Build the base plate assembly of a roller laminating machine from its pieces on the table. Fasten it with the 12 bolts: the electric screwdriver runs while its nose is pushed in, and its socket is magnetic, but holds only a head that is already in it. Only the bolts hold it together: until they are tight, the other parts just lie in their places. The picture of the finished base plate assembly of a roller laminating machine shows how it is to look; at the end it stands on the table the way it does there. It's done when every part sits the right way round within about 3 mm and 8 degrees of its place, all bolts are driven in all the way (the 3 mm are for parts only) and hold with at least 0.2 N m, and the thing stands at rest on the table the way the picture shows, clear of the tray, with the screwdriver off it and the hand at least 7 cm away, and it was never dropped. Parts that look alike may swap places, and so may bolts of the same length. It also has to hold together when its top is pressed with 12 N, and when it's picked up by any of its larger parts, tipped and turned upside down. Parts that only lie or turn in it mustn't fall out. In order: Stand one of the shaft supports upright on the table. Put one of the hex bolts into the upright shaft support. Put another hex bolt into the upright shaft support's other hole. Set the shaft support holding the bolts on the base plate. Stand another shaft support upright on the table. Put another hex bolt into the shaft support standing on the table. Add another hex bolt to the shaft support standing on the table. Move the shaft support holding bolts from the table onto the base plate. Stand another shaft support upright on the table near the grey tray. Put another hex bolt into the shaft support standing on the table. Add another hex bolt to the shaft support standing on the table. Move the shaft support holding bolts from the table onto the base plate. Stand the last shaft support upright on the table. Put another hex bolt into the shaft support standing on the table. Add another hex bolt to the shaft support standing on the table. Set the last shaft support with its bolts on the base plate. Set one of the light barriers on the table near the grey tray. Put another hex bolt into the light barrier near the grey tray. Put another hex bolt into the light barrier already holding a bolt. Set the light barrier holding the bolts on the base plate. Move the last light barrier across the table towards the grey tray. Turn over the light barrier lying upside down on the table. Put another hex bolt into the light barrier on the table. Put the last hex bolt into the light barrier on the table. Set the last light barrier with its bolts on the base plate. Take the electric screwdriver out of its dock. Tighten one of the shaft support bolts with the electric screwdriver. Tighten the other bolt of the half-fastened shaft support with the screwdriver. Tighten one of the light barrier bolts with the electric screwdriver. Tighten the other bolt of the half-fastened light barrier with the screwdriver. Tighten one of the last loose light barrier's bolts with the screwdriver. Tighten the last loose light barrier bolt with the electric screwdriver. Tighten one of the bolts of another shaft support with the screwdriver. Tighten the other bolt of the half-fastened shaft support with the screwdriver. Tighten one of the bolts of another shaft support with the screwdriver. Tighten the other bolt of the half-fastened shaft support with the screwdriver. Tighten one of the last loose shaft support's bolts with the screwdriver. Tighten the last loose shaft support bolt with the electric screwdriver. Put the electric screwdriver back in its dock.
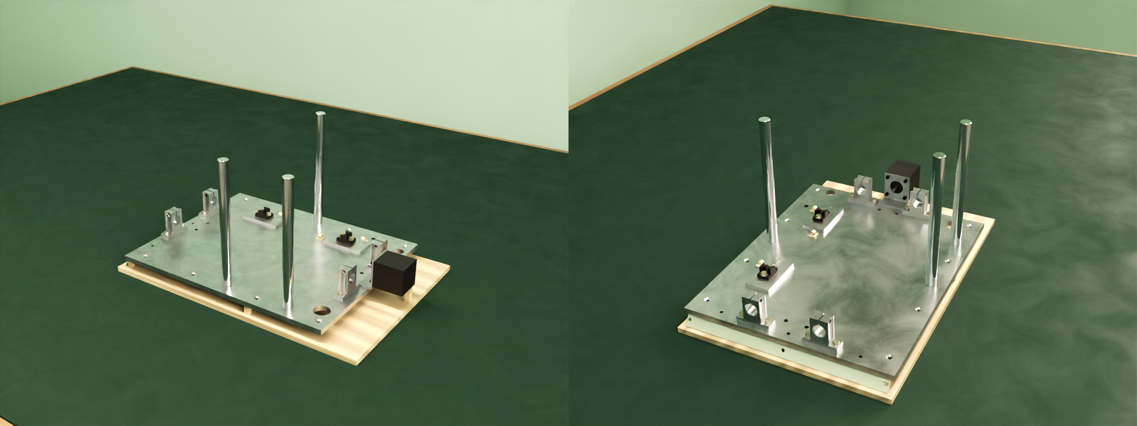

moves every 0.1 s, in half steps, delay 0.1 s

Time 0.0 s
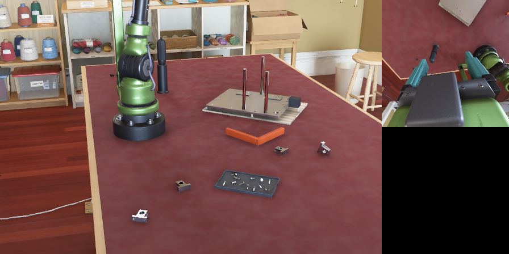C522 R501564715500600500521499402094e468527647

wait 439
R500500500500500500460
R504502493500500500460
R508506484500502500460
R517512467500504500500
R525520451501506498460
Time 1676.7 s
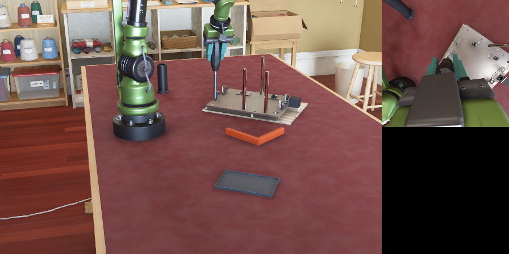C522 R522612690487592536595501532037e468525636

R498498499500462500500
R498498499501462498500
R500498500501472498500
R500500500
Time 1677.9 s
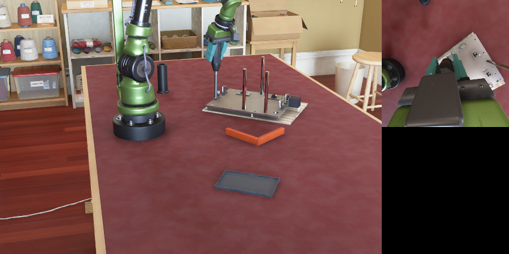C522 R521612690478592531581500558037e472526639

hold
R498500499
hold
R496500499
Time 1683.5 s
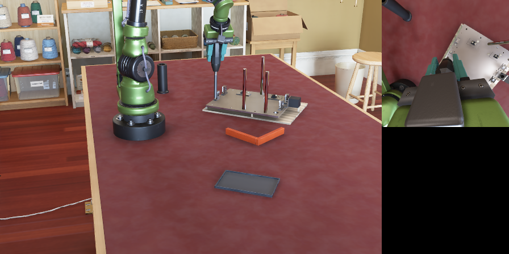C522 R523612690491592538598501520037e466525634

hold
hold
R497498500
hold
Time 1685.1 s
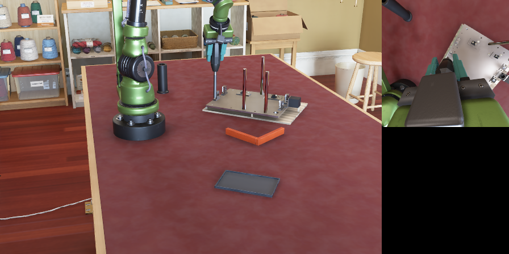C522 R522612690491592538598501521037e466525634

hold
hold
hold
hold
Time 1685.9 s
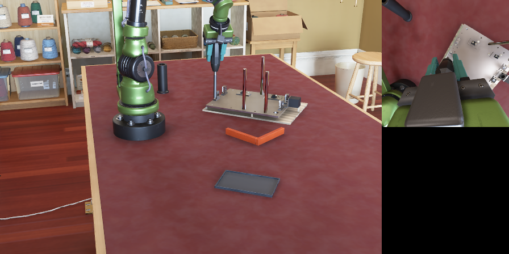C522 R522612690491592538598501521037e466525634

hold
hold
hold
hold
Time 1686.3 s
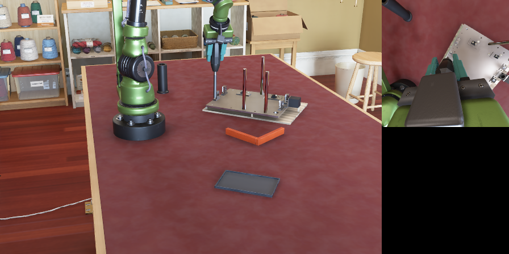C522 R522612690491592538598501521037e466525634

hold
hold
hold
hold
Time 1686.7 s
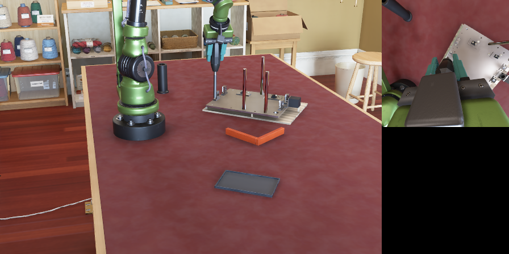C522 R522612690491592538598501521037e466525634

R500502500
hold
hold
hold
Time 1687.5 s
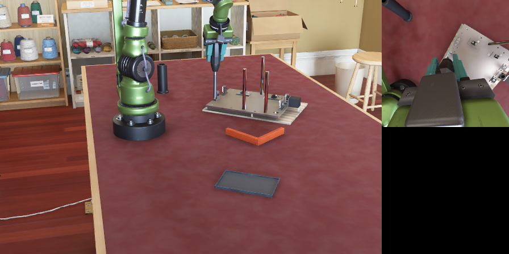C522 R522612690491592538598501520037e466525634

hold
hold
hold
hold
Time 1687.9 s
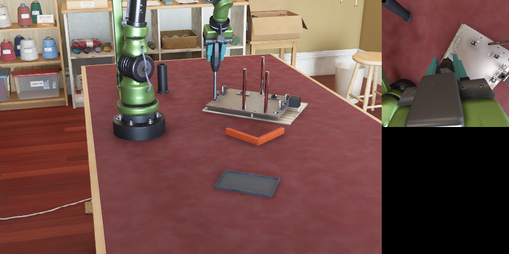C522 R522612690491592538598501520037e466525634

hold
hold
hold
hold
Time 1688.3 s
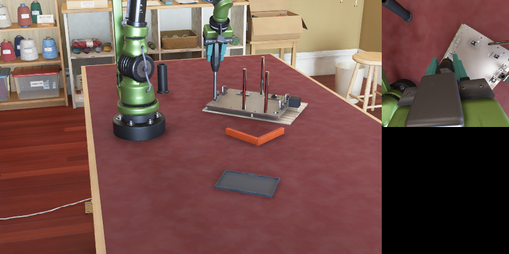C522 R522612690491592538598501520037e466525634

hold
hold
hold
hold
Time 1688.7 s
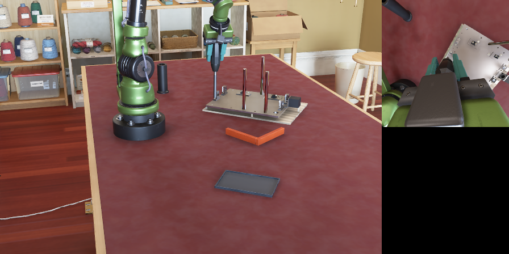C522 R522612690491592538598501521037e466525634

hold
hold
hold
hold
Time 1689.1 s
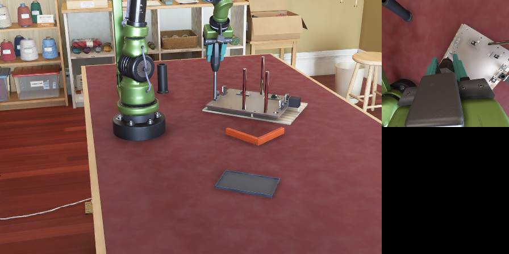C522 R522612690491592538598501521037e466525634

hold
R500500500
R500498500
hold
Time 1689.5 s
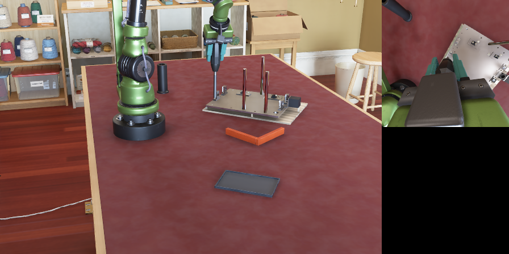C522 R522612690491592538598501521037e466525634

hold
R500498500
R500500500
R500502500
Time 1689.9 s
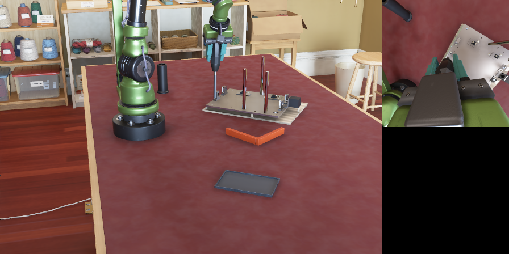C522 R522612690491592538598501521037e466525634

hold
hold
hold
hold
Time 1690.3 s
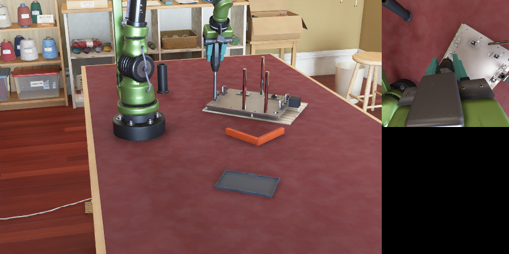C522 R522612690491592538598501521037e466525634

hold
hold
hold
hold
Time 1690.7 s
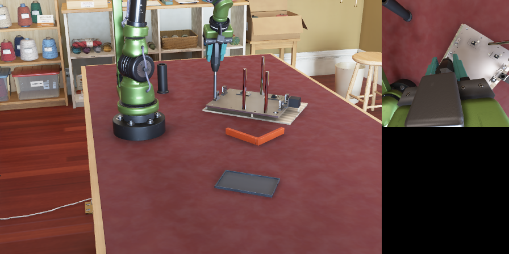C522 R522612690491592538598501520037e466525634

hold
hold
hold
hold
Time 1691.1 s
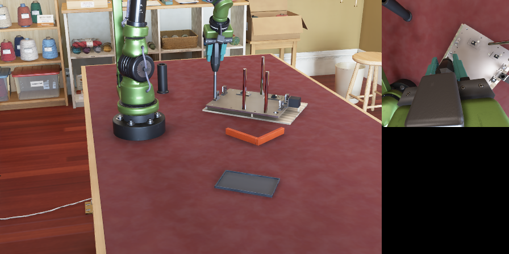C522 R522612690491592538598501520037e466525634

hold
hold
hold
hold
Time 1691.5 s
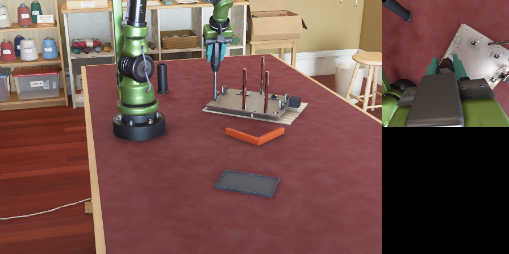C522 R522612690491592538598501521037e466525634

hold
hold
hold
hold
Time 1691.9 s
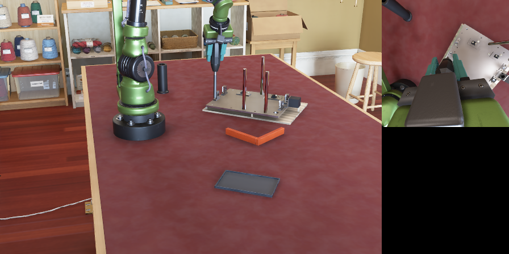C522 R522612690491592538598501521037e466525634

hold
hold
R500500500
R498498499
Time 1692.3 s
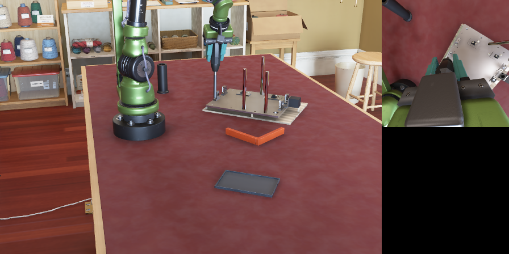C522 R522612690491592538598501521037e466525634

hold
hold
R500500500
R500502500
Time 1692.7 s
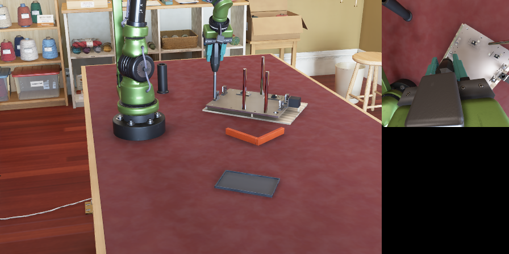C522 R522612690491592538598501520037e466525634

hold
hold
hold
hold
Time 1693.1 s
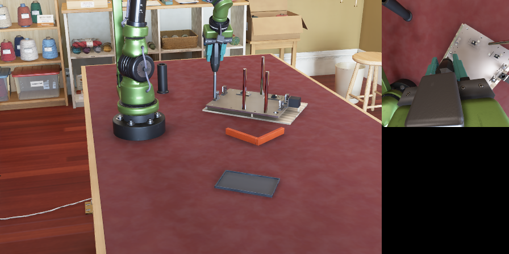C522 R522612690491592538598501521037e466525634

hold
hold
hold
hold
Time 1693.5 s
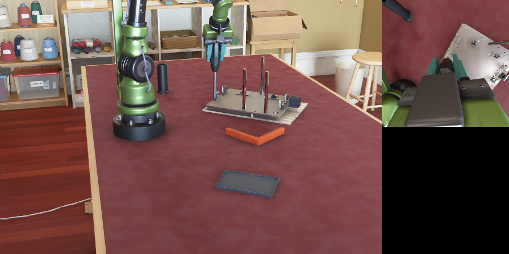C522 R522612690491592538598501521037e466525634

hold
hold
hold
hold
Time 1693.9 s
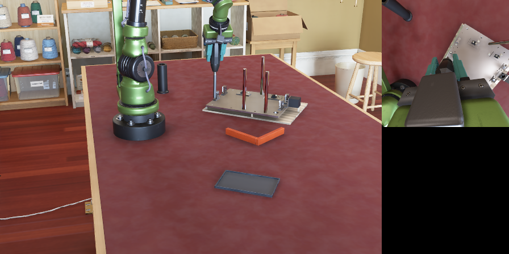C522 R522612690491592538598501521037e466525634

hold
hold
hold
hold
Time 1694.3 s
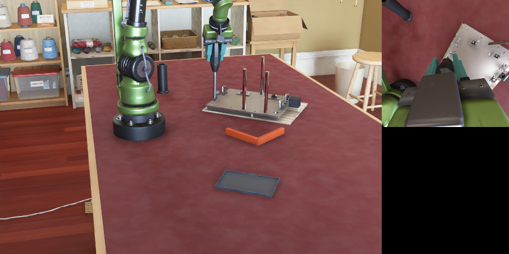C522 R522612690491592538598501521037e466525634

hold
hold
hold
hold
hold
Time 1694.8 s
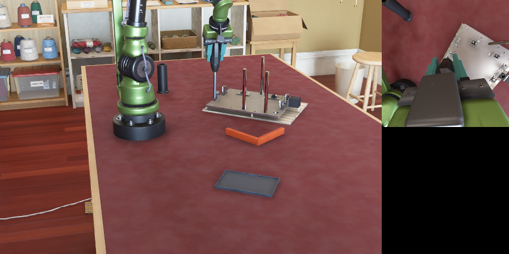C522 R522612690491592538598501521037e466525634

hold
hold
R499500502
R499498502
R502498501
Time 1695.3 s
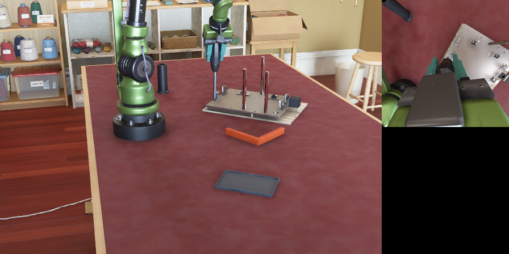C522 R522612690491592538598501520037e466525634

R503498500
hold
R501500498
hold
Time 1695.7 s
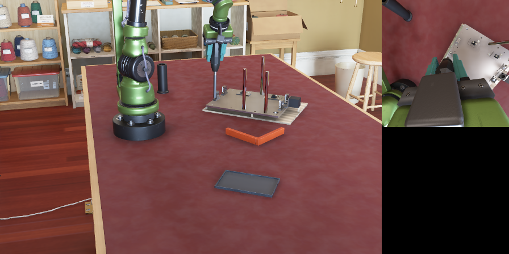C522 R522612690491592538598501521037e466525634

hold
hold
hold
hold
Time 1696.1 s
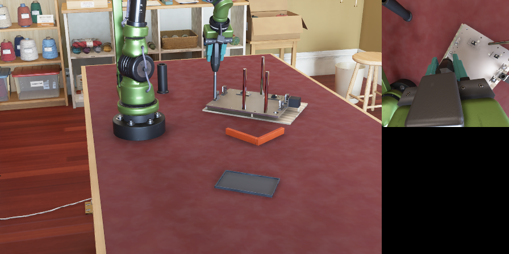C522 R522612690491592538598501521037e466525634

hold
hold
hold
hold
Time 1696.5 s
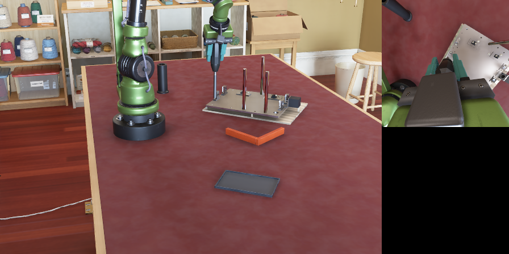C522 R522612690491592538598501521037e466525634

hold
hold
hold
hold
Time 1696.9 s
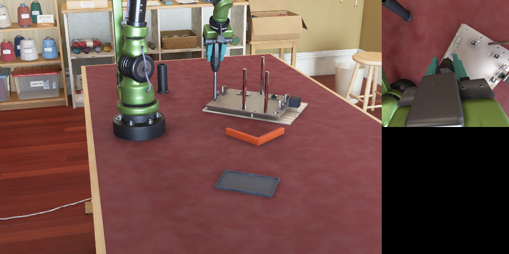C522 R522612690491592538598501521037e466525634

hold
hold
hold
hold
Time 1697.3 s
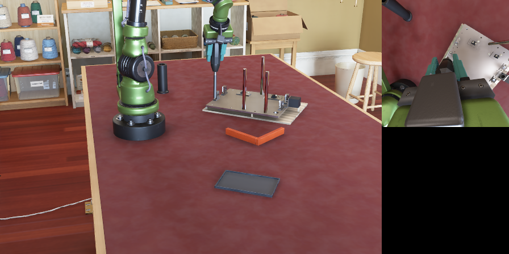C522 R522612690491592538598501521037e466525634

hold
hold
hold
hold
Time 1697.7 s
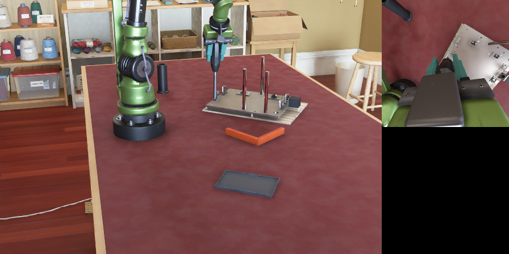C522 R522612690491592538598501521037e466525634

hold
hold
R500498500
hold
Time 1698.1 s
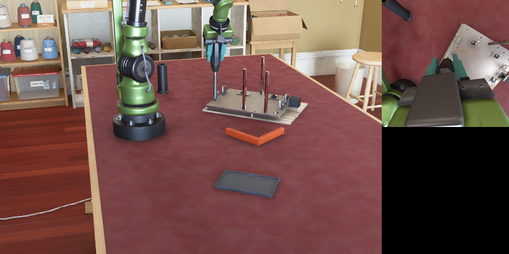C522 R522612690491592538598501520037e466525634

R499498502
R499500502
R499500502
hold
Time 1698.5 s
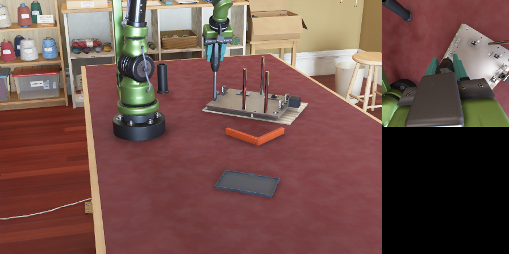C522 R522612690491592538598501520037e466525634

hold
hold
hold
hold
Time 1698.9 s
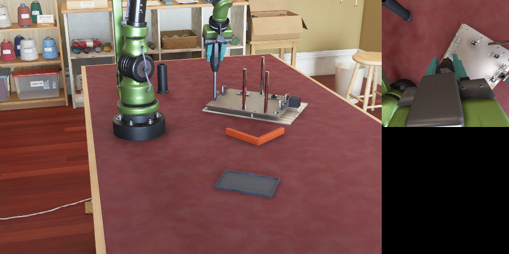C522 R522612690492592538598501521037e466525634

hold
hold
hold
hold
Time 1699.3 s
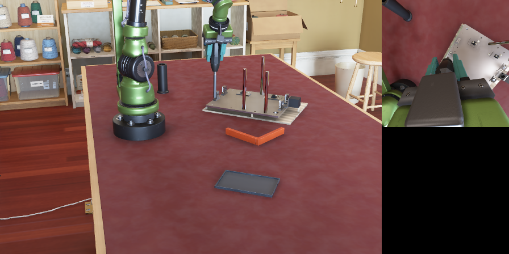C522 R522612690492592538598501521037e466525634

hold
hold
hold
hold
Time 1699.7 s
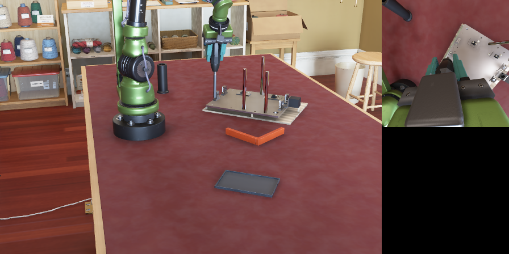C522 R522612690492592538598501521037e466525634

hold
hold
hold
hold
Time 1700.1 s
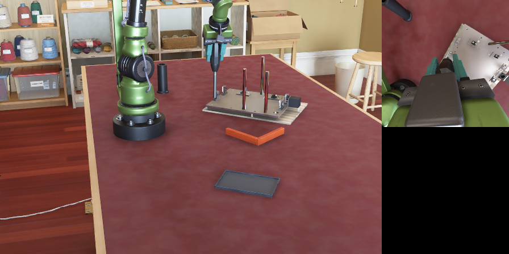C522 R522612690492592538598501521037e466525634

hold
hold
hold
hold
